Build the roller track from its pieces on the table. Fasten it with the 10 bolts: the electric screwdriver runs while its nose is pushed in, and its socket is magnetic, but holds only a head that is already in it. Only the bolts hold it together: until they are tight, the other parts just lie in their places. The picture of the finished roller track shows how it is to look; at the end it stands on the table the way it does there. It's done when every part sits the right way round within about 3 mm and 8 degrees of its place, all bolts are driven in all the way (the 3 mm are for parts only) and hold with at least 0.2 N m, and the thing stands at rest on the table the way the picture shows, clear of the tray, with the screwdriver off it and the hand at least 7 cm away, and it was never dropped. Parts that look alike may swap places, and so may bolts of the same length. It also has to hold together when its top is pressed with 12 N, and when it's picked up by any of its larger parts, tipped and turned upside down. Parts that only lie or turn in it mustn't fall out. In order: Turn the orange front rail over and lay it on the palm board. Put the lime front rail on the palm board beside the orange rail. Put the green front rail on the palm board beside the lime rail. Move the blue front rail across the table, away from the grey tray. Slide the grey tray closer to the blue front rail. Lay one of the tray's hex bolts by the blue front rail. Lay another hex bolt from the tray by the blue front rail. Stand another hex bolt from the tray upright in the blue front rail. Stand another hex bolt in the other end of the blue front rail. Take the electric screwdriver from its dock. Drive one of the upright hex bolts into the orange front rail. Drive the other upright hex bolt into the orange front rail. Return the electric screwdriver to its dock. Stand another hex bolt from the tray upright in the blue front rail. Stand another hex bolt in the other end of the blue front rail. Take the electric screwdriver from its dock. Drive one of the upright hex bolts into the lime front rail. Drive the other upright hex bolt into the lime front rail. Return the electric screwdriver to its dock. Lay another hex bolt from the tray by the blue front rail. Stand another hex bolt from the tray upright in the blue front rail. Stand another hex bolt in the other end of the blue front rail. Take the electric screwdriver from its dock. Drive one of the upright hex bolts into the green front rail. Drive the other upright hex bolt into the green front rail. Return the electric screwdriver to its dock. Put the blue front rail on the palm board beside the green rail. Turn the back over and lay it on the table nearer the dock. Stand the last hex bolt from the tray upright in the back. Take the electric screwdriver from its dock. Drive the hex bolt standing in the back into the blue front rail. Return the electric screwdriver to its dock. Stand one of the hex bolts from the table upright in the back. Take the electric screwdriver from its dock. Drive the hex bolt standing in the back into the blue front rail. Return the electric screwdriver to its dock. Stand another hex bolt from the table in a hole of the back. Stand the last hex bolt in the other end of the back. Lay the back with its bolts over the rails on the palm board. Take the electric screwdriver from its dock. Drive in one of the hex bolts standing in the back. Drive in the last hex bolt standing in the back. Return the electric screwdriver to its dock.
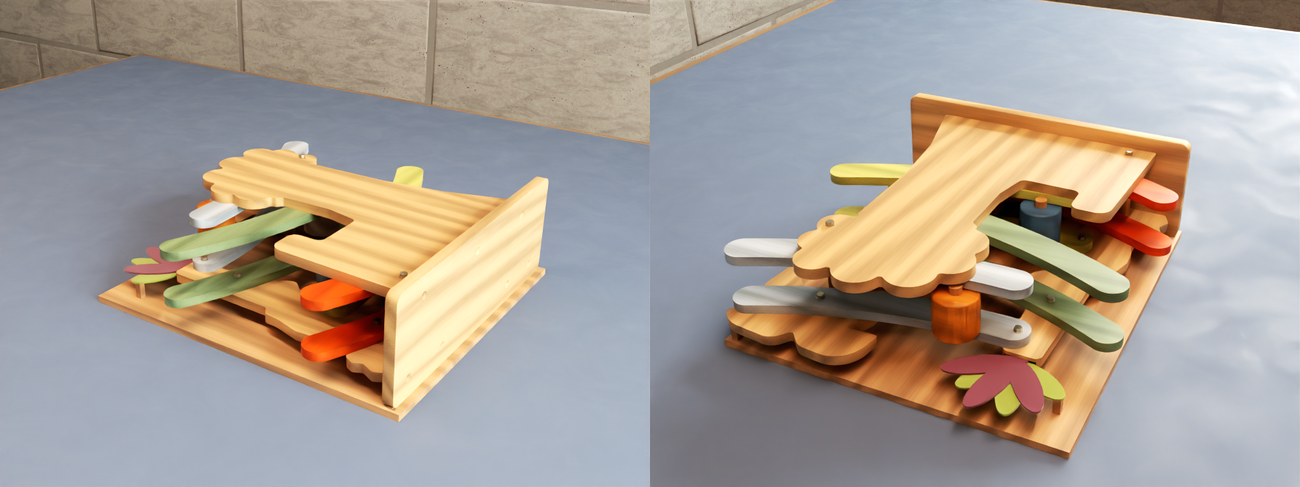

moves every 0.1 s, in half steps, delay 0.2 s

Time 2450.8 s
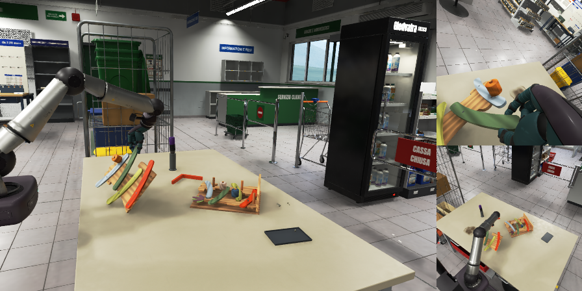C513 R405582590500600500418500557010t516530624i517565625m507545563r490543556l478542551e366503521

R464468445
R466472446
R467474448
R472476455
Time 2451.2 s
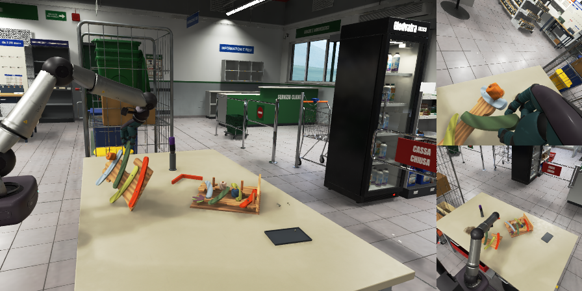C513 R400576581500600500418500557010t516530624i517565625m507545563r490543556l478542551e360496514

R480474468
R489474481
R493478488t505530488
R494484494
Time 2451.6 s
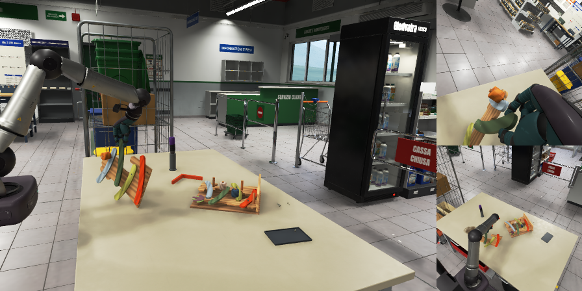C513 R395572575500600500418500557010t515530624i518565625m507545563r490543556l478542551e356492509

hold
hold
R499494497
hold
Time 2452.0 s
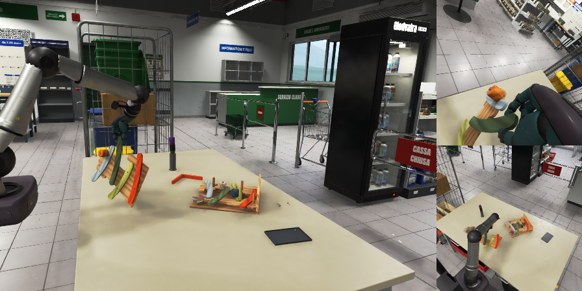C513 R395570574499600500417500556010t516530624i518565625m507545563r490543556l478542551e355492509

R499496497
hold
Rt505530488
hold
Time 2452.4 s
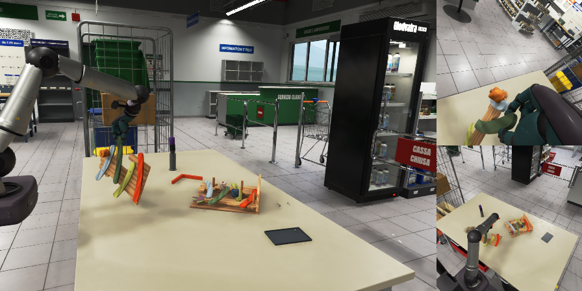C513 R395570574499600500417500556010t516530624i518565625m507545563r490543556l478542551e355492509

hold
hold
hold
hold
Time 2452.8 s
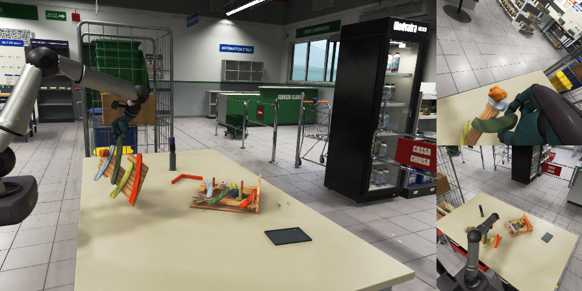C513 R395570574499600500417500556010t516530624i518565625m507545563r490543556l478542551e355492509

hold
hold
hold
hold
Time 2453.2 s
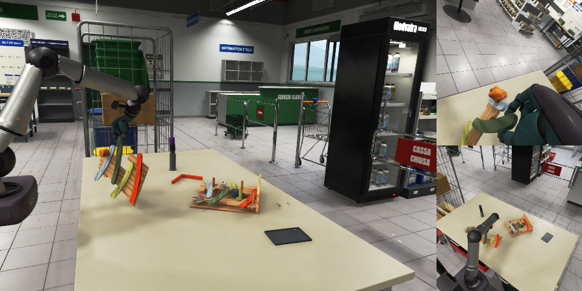C513 R395570574499600500417500556010t517530624i518565625m507545563r490543556l478542551e355492509

hold
hold
hold
hold
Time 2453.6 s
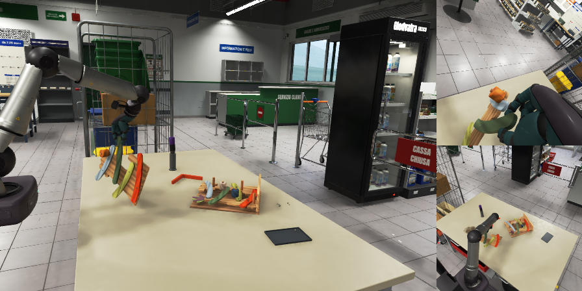C513 R395570574499600500417500556010t516530624i518565625m507545563r490543556l478542551e355492509

hold
hold
Rt505530487
hold
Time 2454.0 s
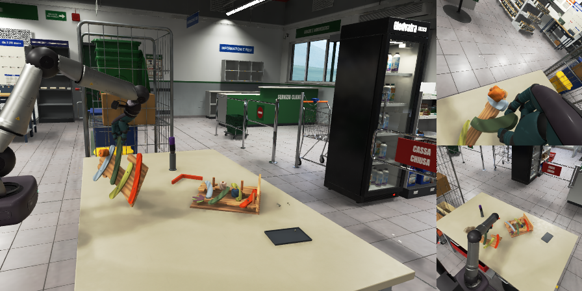C513 R395570574499600500417500556010t517530624i518565625m507545563r490543556l478542551e355492509

hold
hold
hold
hold
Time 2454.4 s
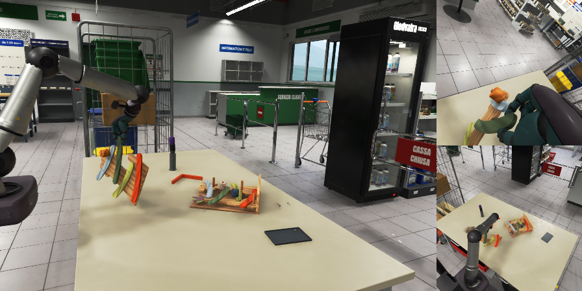C513 R395570574499600500417500556010t517530624i518565625m507545563r490543556l478542551e355492509

hold
hold
hold
hold
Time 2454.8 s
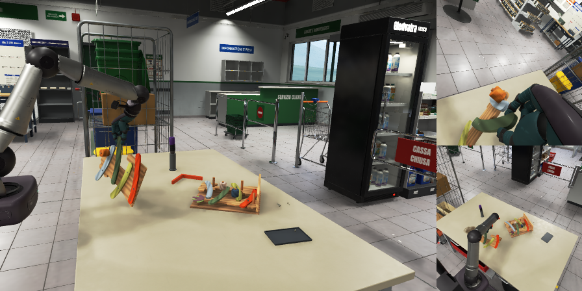C513 R395570574499600500417500556010t518530624i518565625m507545563r490543556l478542551e355492509

hold
hold
hold
hold
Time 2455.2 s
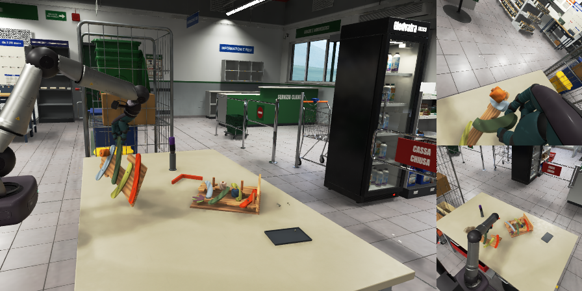C513 R395570574499600500417500556010t518530624i518565625m507545563r490543556l478542551e355492509

hold
hold
hold
R498494496t503530488
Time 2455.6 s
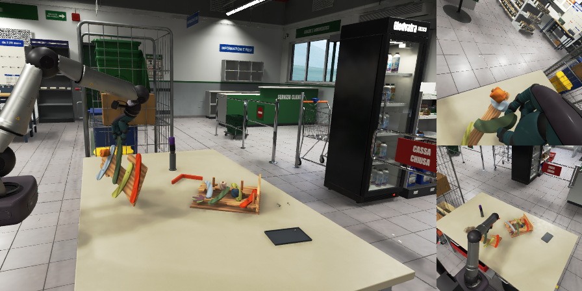C513 R395570574499600500417500556010t518530624i518565625m507545563r490543556l478542551e355492509

R498486496
R499472497
R499448497
R499424497e486492496
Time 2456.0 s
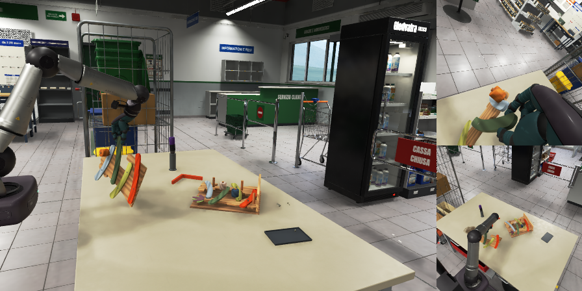C513 R395569574499600500417500556010t518530624i518565625m507545563r490543556l478542551e355491508

R498404496
R499394494t503530487
R502394494
R503404495
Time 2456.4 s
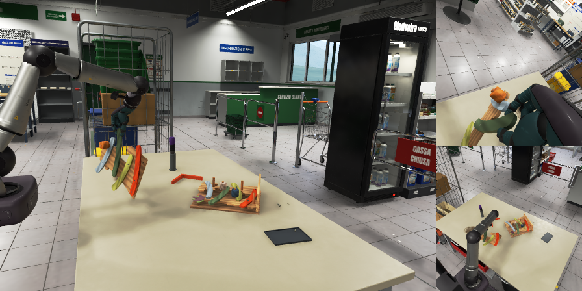C513 R395557574500600500417500556010t518530624i518565625m507545563r490543556l478542551e352490507

R502426497
R498450499
R498474499
hold
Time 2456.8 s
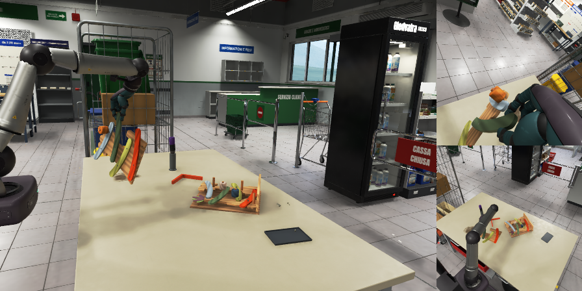C513 R395542574500600500417500556010t518530624i518565625m507545563r490543556l478542551e352489506

hold
hold
hold
hold
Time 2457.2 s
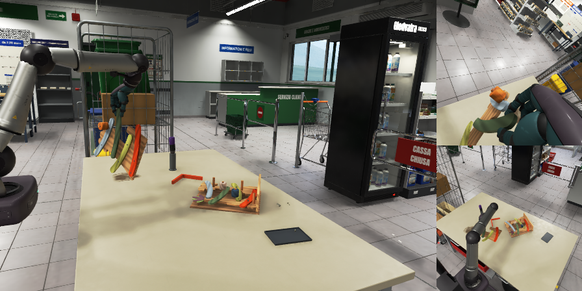C513 R395540574499600500417500556010t518530624i518565625m507545563r490543556l478542551e352489506

B500499500
B499494500
B499486500
B498478500
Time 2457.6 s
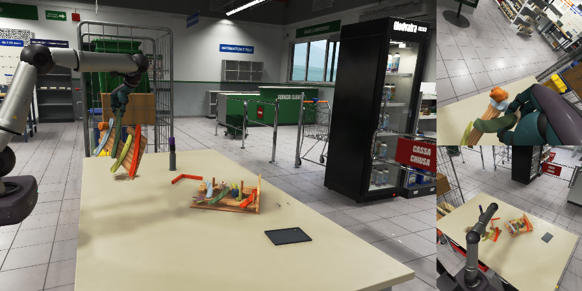C513 R395540574499600500417500556010t518530624i518565625m507545563r490543556l478542551e352489505

B498470500
Rt502530488 B497463500
R498496496 B496456500
B495450500
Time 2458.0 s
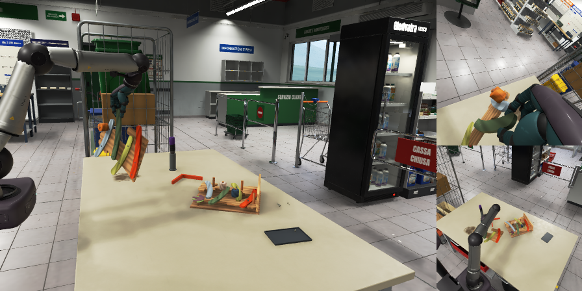C513 R398540564499600500417500556010t518530624i518565625m507545563r490543556l478542551e356489494

B495445500
Rt504530487 B495440500
B495436499
B494432499
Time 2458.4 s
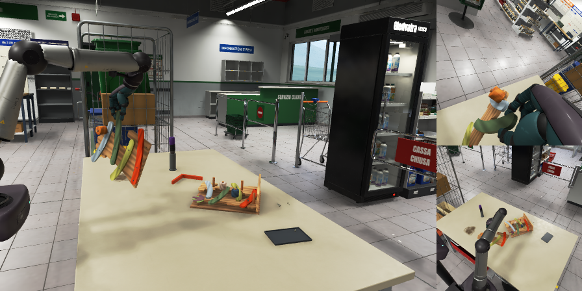C513 R404540543499600500417500556010t516530624i518565625m507545563r490543556l478542551e362489472

B494429500
B494427500
B494427500
B493427500
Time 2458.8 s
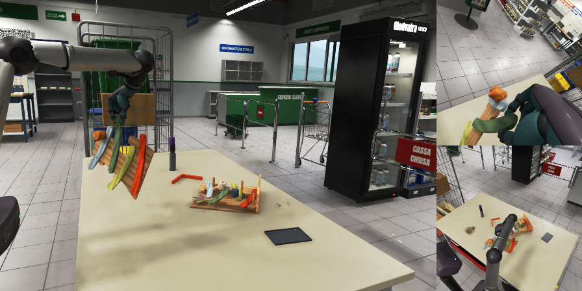C513 R413540515499600500417500556010t516530624i518565625m507545563r490543556l478542551e371489444

B493427500
B494428500
Rt505530488 B494431499
B494435499
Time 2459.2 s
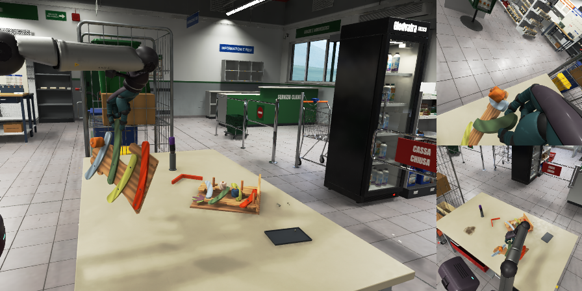C513 R422540485499600500417500556010t516530624i518565625m507545563r490543556l478542551e380489414

B495439500
Rt504530487 B496443500
B496448500
B496454500
